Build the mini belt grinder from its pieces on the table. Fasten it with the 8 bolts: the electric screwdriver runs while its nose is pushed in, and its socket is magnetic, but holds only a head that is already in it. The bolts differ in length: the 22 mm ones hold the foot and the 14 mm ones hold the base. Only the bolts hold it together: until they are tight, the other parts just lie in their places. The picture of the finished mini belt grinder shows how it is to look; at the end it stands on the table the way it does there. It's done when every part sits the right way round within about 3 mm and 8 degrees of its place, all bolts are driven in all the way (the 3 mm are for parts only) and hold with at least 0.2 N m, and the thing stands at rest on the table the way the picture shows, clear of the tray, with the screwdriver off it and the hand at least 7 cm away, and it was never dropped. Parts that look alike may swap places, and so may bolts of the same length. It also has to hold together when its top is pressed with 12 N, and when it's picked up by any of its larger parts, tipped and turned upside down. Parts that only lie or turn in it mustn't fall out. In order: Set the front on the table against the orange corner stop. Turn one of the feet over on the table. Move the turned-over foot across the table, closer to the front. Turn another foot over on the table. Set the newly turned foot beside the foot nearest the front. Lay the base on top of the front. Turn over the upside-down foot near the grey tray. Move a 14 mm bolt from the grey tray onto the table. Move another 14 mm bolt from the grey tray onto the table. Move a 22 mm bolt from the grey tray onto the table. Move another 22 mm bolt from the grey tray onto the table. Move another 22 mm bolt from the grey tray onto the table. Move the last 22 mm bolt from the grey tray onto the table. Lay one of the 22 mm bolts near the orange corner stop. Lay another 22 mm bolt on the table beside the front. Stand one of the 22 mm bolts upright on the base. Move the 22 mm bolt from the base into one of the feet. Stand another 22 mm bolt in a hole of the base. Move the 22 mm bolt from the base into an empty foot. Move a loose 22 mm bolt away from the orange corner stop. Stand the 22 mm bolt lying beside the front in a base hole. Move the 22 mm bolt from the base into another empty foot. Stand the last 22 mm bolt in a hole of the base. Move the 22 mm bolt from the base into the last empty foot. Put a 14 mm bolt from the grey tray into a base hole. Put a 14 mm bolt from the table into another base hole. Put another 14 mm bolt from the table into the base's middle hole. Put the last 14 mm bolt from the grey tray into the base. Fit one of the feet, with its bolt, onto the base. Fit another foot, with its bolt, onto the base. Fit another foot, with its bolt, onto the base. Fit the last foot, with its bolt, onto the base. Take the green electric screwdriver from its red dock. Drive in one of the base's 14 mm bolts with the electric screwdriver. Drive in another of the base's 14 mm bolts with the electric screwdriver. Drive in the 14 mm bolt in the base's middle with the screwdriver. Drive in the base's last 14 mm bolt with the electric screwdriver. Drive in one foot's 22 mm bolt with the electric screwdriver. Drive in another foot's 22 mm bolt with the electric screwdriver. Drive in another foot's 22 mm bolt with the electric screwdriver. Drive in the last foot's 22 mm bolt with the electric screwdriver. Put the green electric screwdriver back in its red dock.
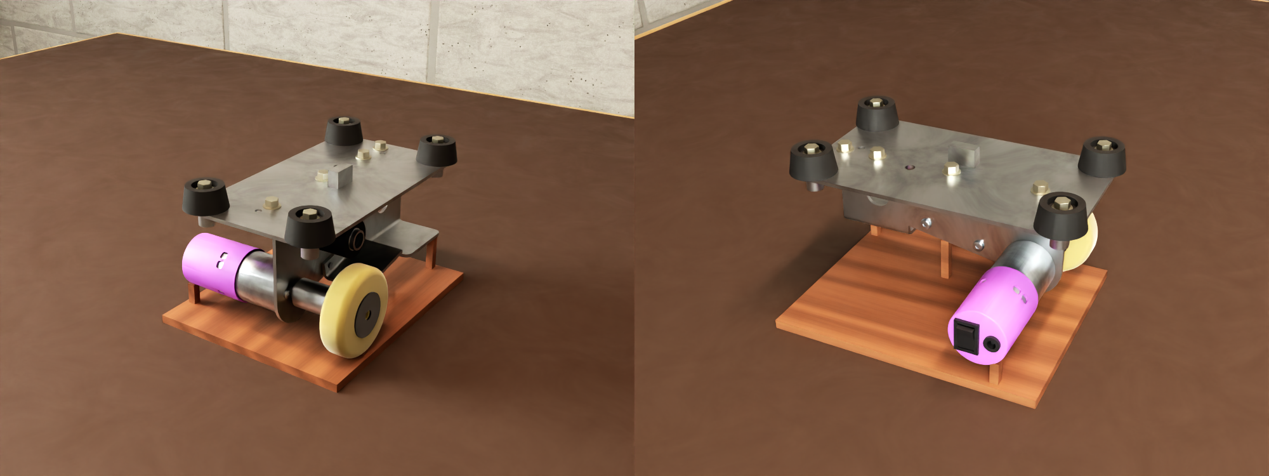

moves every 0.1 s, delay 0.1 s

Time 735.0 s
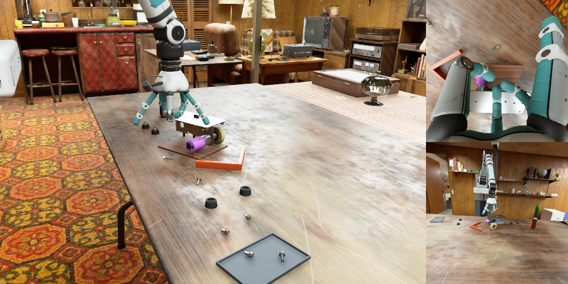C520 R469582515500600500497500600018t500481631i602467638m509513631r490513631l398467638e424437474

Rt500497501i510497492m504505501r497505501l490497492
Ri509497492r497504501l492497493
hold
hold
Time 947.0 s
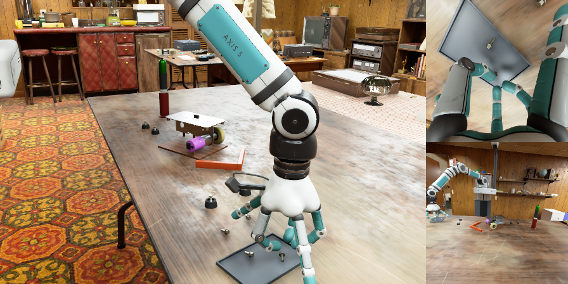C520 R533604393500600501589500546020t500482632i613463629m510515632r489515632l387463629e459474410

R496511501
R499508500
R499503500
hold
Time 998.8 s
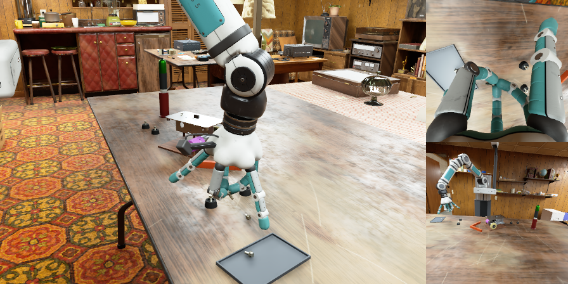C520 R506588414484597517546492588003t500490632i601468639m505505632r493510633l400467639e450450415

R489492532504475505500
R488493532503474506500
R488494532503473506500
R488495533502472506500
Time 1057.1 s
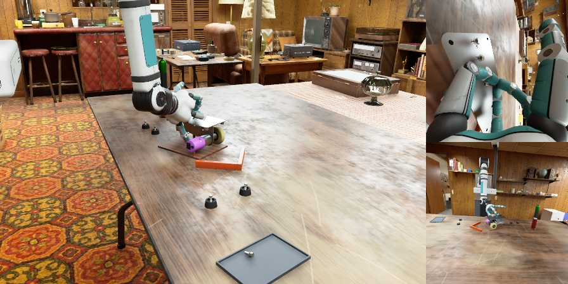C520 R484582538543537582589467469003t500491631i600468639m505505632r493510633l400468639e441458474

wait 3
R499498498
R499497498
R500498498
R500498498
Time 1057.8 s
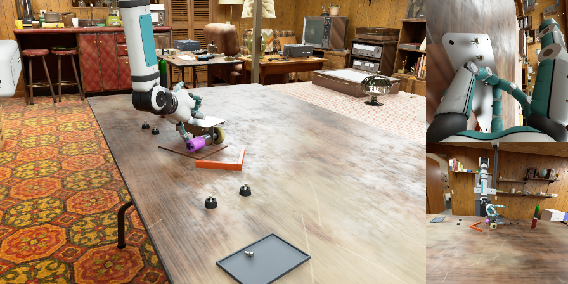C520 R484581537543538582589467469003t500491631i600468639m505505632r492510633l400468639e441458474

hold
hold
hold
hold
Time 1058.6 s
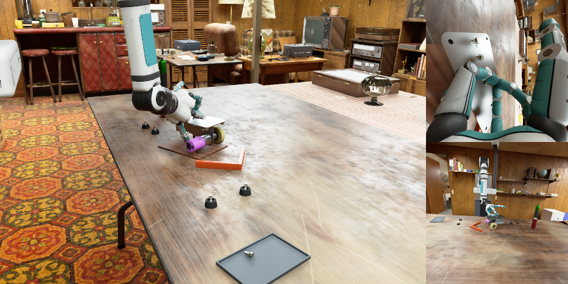C520 R485581537543537582589467469003t500491631i600468639m505505632r492510633l400468639e441458474

R499500499
hold
hold
hold
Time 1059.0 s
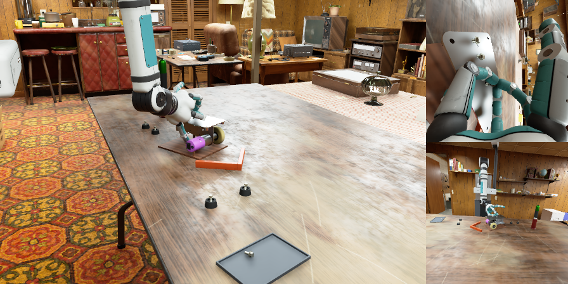C520 R484582537543537582589467469003t500491631i600468639m505505632r493510633l400468639e441458474

hold
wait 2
R500499499
hold
hold
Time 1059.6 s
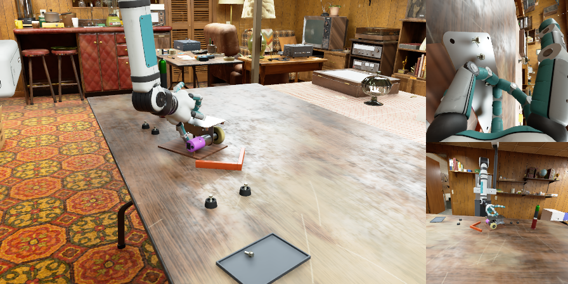C520 R484582537543538582589467469003t500491631i600468639m505505632r493510633l400468639e441458474

hold
hold
hold
hold
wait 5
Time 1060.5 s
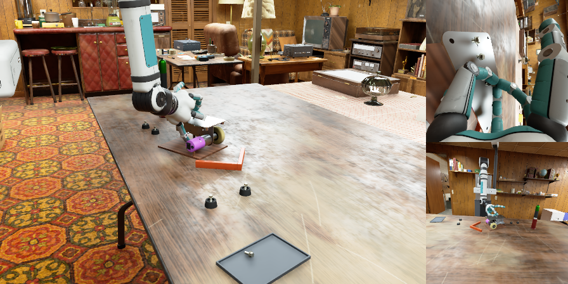C520 R485582537543537582589467469003t500491631i600468639m505505632r493510633l400468639e441458474

hold
hold
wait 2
R500498499
R500497499
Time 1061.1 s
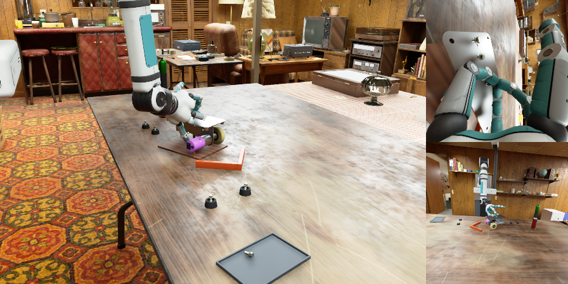C520 R485582537543537582589467469003t500491631i600468639m505505632r493510633l400468639e441458474

hold
R499498499
hold
hold
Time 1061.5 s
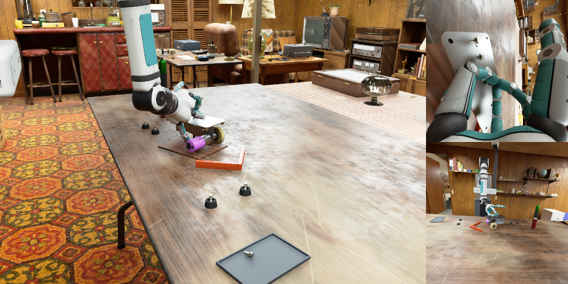C520 R485581537543538582589467469003t500491631i600468639m505505632r492510633l400468639e441458474

R499499499
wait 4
R499500498
R499501498
hold
R500500499
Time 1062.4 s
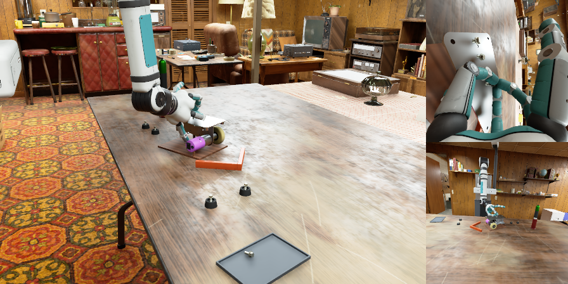C520 R484582537543537582589467469003t500491631i600468639m505505632r493510633l400468639e441458474

hold
hold
R500499499
hold
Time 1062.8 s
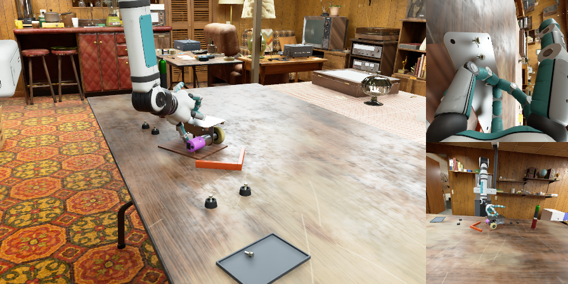C520 R484582537543537582589467469003t500491631i600468639m505505632r493510633l400468639e441458474

hold
hold
hold
hold
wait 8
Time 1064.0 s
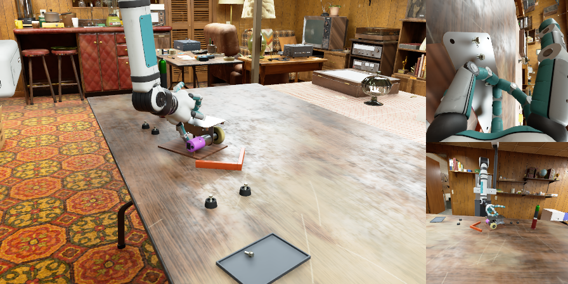C520 R484582537543537582589467469003t500491631i600468639m505505632r493510633l400468639e441458474

hold
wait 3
R499498499
R500497499
R500497500
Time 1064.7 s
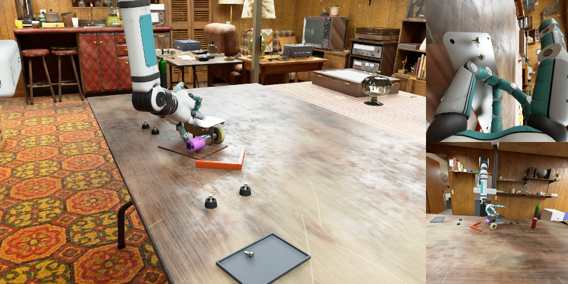C520 R484582537543538582589467469003t500491631i600468639m505505632r493510633l400468639e441458474

R499498500
hold
hold
hold
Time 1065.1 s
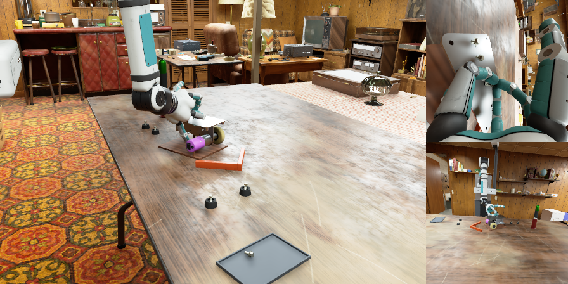C520 R484581537543537582589467469003t500491631i600468639m505505632r492510633l400468639e441458474

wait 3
R500500499
hold
R499500499
R499500499
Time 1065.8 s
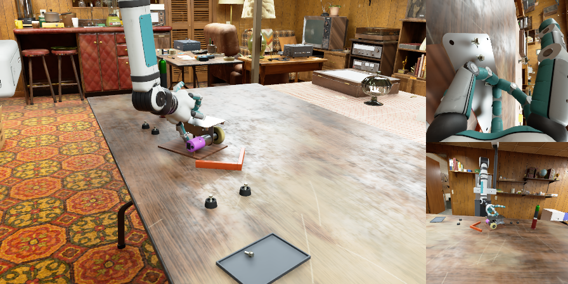C520 R484581537542537582589467469003t500491631i600468639m505505632r492510633l400468639e441458474

hold
hold
R500499499
R500500499
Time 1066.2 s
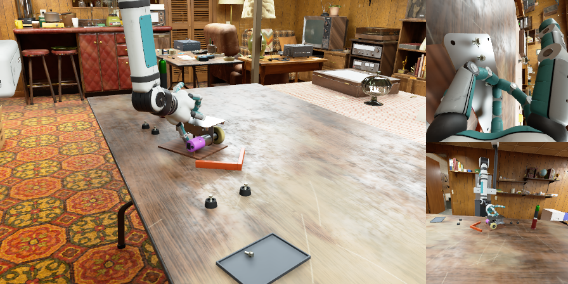C520 R484582538543537582589467469003t500491631i600468639m505505632r492510633l400468639e441458474

hold
hold
hold
R499500499
hold
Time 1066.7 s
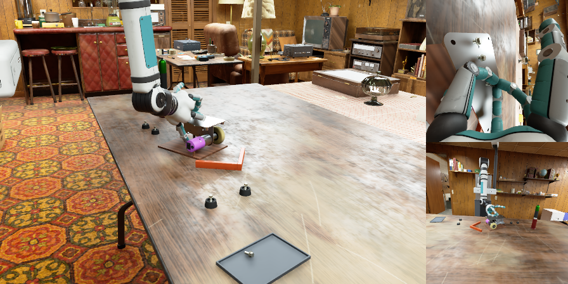C520 R484582538543537582589467469003t500491631i600468639m505505632r492510633l400468639e441459474

hold
R500499499
hold
hold
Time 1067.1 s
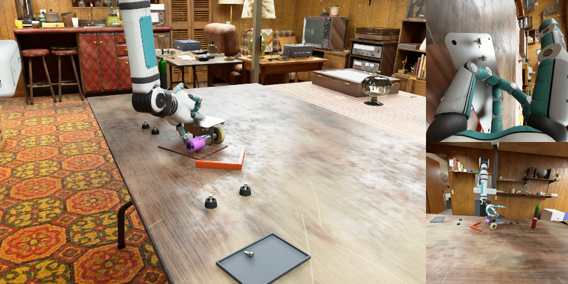C520 R484582538543537582589467469003t500491631i600468639m505505632r492510633l400468639e441459475

hold
hold
hold
hold
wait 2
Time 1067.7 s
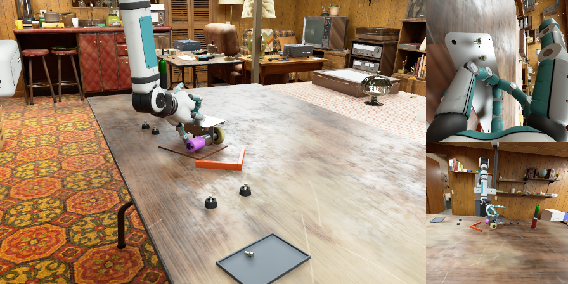C520 R484582538543537582589467469003t500491631i600468639m505505632r493510633l400468639e441459475

R500500498
hold
R499500499
hold
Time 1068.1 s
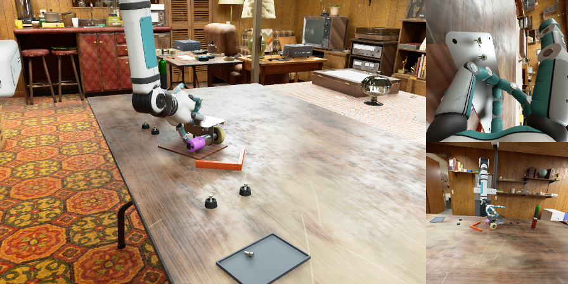C520 R484583537543537582589467469003t500491631i600468639m505505632r493510633l401468640e442459474

hold
R500499499
hold
hold
hold
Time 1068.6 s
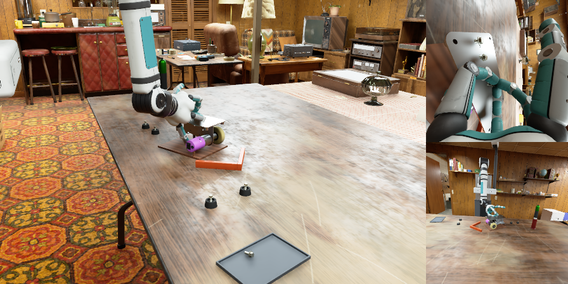C520 R484583537542538582589467469003t500491631i600468639m505505632r493510633l401468640e442459474

hold
hold
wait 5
Rm499500500r501499500
Rt500499500m500501500r500501500l499500500
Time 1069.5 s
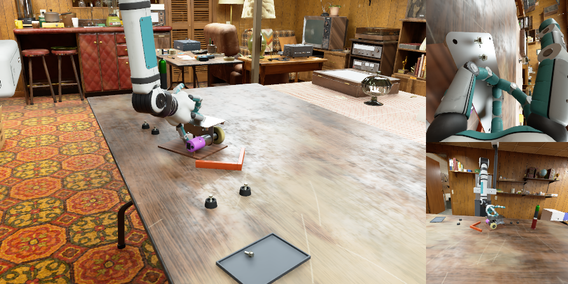C520 R484583537543538582589467469003t500491631i600468639m505505632r492510633l401468640e442459474

Rl500499500
Rt500499500m501501500r499501500l500500499
Rt500499500m501502500r499501500l499500499
Rt500498500m501502500r498502500l499500500
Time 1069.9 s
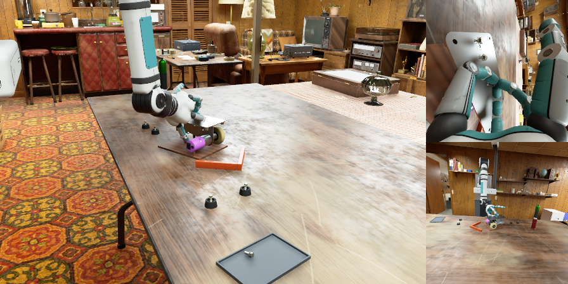C520 R484583537543538582589467469005t500490632i600468639m505506632r492511633l401468640e442459474

Rm501502500
Rt500499500m500501500
R499498499t500497500i501500499m502503500r498504500l497499498
R499496499t500495500i507498495m504507500r497505500l495498496
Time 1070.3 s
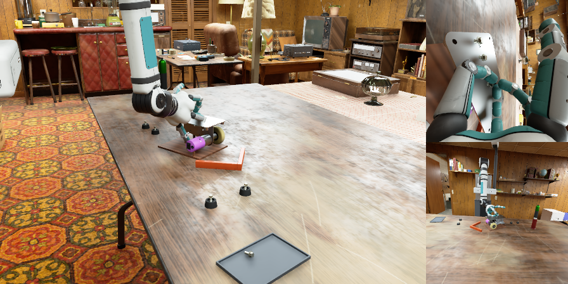C520 R484583537543537582589467469009t500488632i600468639m507507632r491512632l401468641e442459475

R499495499t500495501i509497494m504507501r498503501l490497492
Ri508497494r499501500l491497493
Rt500498501i506498495r501499500l493498494
R500499499i504498496r501499500
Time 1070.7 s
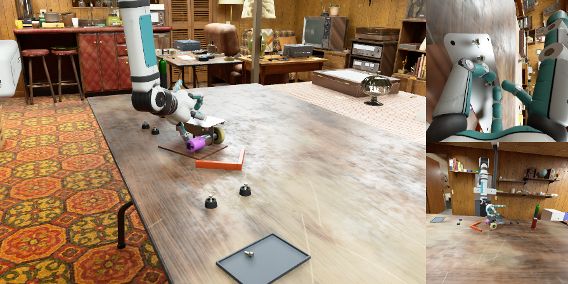C520 R484582538543537582589467469020t500483632i608465633m510514632r488516633l395466636e441458474

Rl496499497
Ri502499498l494498495
Rl493498494
hold
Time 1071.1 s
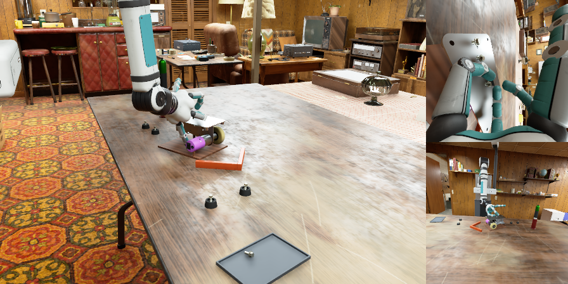C520 R484581538543538582589467469021t500482633i612463630m511515632r489515633l394466635e441458474

Rl493497493
Rl492497492
Rl491497491
Rl490497490
hold
Rl489497489
Rl489496489
Rl489496488
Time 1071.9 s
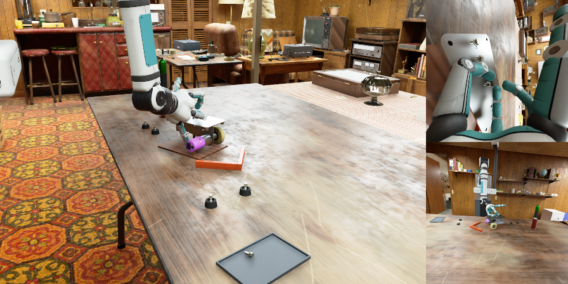C520 R484581538543537582589467469021t500482633i612463629m511515632r489515633l391465633e441458474

hold
Rl488496487
Rl487496486
R498502498l487496486
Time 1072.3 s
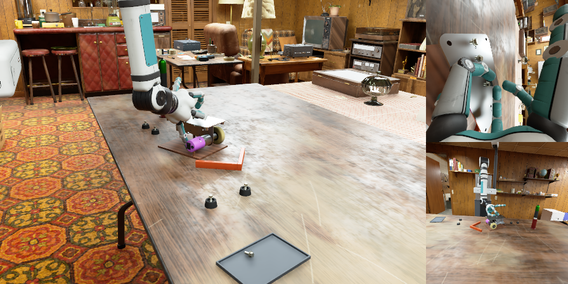C520 R485581538543537582589467469021t500482633i612463629m511515632r489515633l390464631e441458474

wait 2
Rl488496486
hold
Rl488496485
hold
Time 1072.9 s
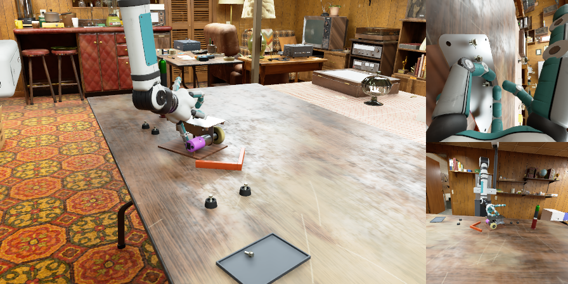C520 R485581538543537582589467469021t500482633i612463629m511515632r489515633l389464631e441458474

Rl487496485
Rl487496484
hold
Rl487496484
Rl487496483
Rl486495481
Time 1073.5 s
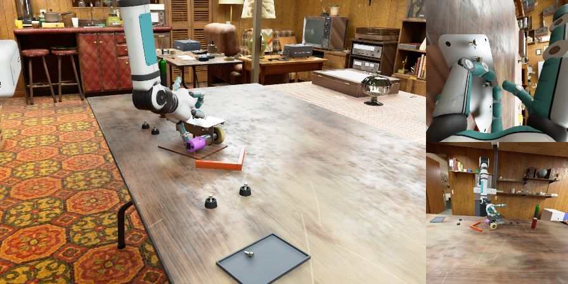C520 R485581538543537582589467469021t500482633i612463629m511515632r489515633l388464630e441457474

Rl486495481
Rl486495481
Rl488496484
Rl488496484
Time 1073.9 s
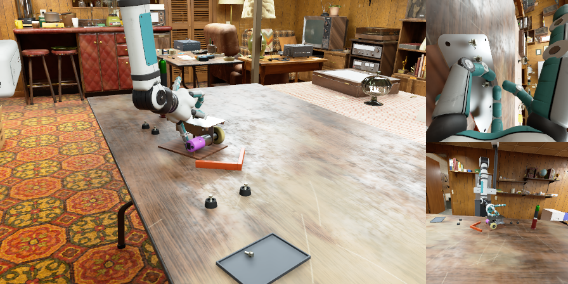C520 R485581538543537582589467469021t500482633i612463629m511515632r489515633l388464630e441457474

Rl488496484
R498502496l488496484
R497497494l488496484
R494490489l488496484
R489483480l490496485
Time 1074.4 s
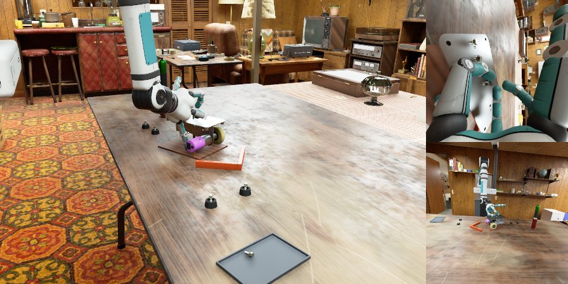C520 R484580538543538582589467469021t500482633i612463629m511515632r489515633l386463628e441457474

R488477473502500502500l501500500
R492472467504501507500l505502506
R499467465506502512500l506502508
R505462465507503516500l503501504
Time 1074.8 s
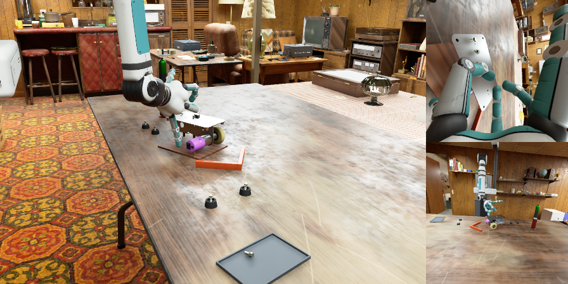C520 R480573529542538583590470468021t500482633i612463629m511515632r489515633l380461622e439447466

R508461465507503518500l503501503
R509462463507503518500
R509467460505504518500
R508475456504506518500l499500499
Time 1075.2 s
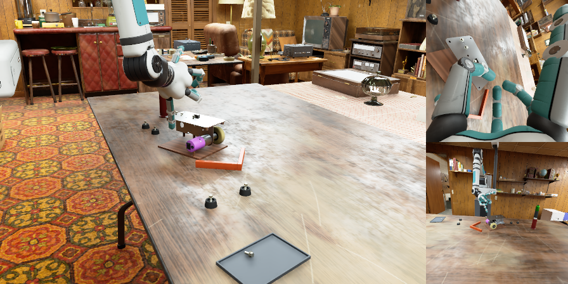C520 R483556512536539585592499462021t500482633i612463629m511515632r489515633l388463629e435433449

R508483454502507519500
R509493452501507519500
R511498451500508519500
R510499449498508518500
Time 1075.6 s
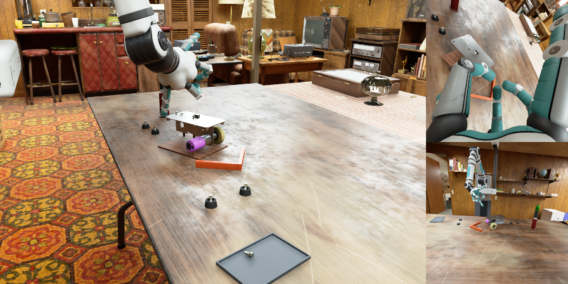C520 R486548495532545583586522455021t500482633i612463629m511515632r489515633l389464631e429425436

R509498448497509517500
R509499449496510516500
R508500450495510516500
R509499450494510515500
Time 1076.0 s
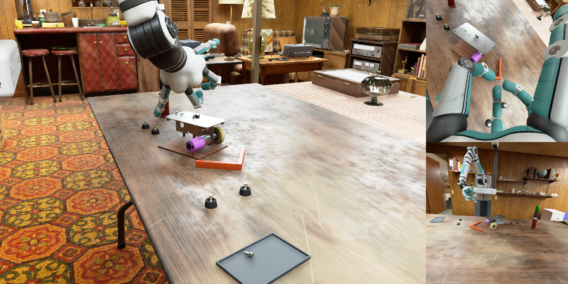C520 R491549471529557577569543442021t500482633i612463629m511515632r489515633l389464631e426423425

R510498449493510514500
R511497449492511514500
R511498450491512513500
R512502453490512513500
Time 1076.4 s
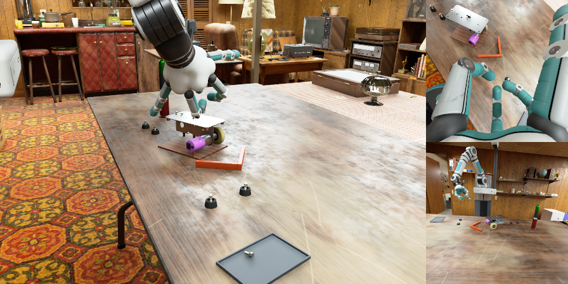C520 R496549449527570567549550428021t500482633i612463629m511515632r489515633l389464631e423421419

R512508456490512513500
R511517459490512514500
R509525461489511515500
R509532463489511514500
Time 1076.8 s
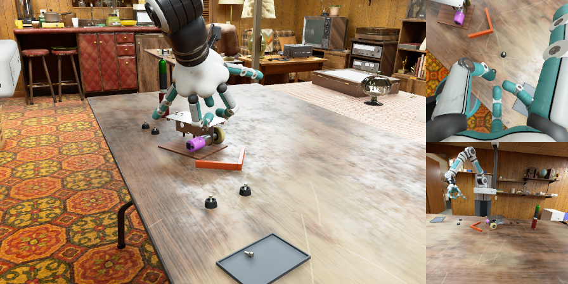C520 R500551431523581553528547416021t500482633i612463629m511515632r489515633l389464631e424423414

R508536465488512513500
R506538467488512512500
R505537469488511511500
R506537469488511509500
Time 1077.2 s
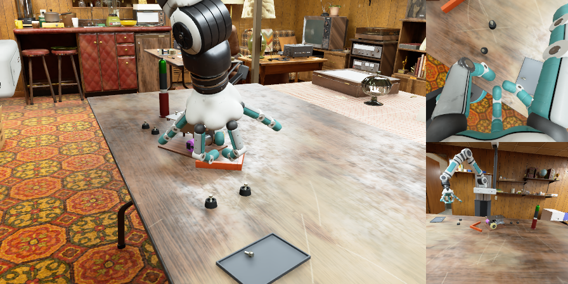C520 R504568413511593534501534406021t500482633i612463629m511515632r489515633l389464631e434432410

R507536469487512508500
R507536469487512507500
R506535469487512505500
R504532472489511503500
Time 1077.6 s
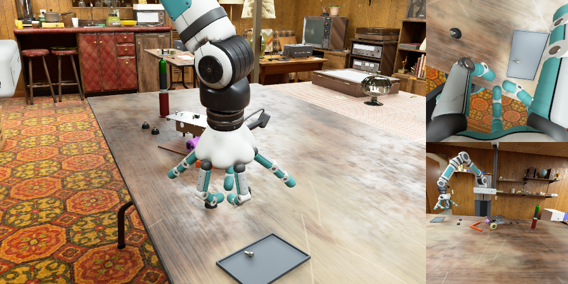C520 R507584398503599516481516403021t500482633i612463629m511515632r489515633l389464631e444443407

R503527477491508502500
R502520485493506501500
R501513491495504501500
hold
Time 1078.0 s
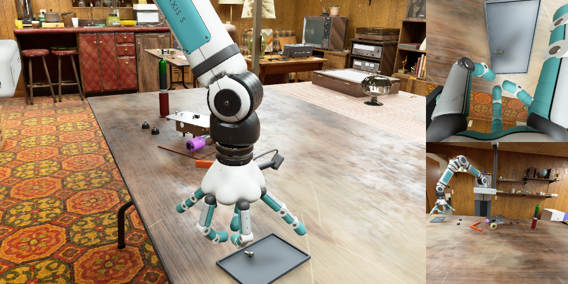C520 R509596388500600502468502405021t500482633i612463629m511515632r489515633l389464631e449453405

hold
R499499501
hold
hold
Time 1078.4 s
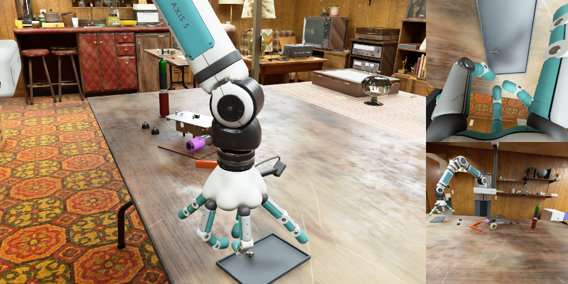C520 R509598387500600500467500406021t500482633i612463629m511515632r489515633l389464631e450454405

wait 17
R500500501
R504502503
R508505506
R513509508
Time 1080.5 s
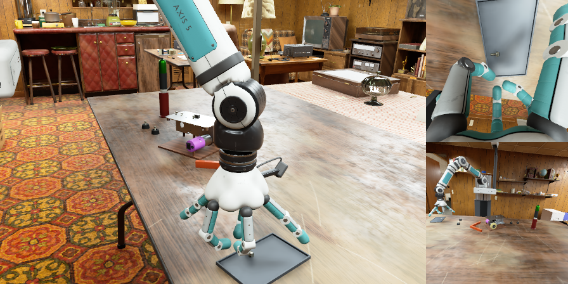C520 R510599387500600500467500406021t500482633i612463629m511515632r489515633l389464631e451455405

R517512508
R517514508
R515514508
R509514505
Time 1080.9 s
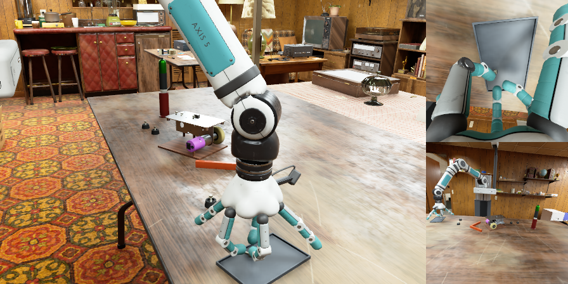C520 R518605391499600500467500406021t500482633i612463629m511515632r489515633l389464631e454463407

R503512501
R500508500500501499500
R500504500
hold
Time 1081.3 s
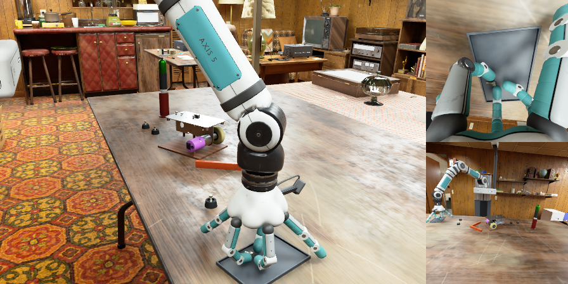C520 R520610392500600500466500406021t500482633i612463629m511515632r489515633l389464631e457468408

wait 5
R499500500
hold
hold
R499500501
Rt500501500r500499500
Rt500503500m498497500r502497500
Rt500505500m497496500r503496500
Rt500505500r503496500
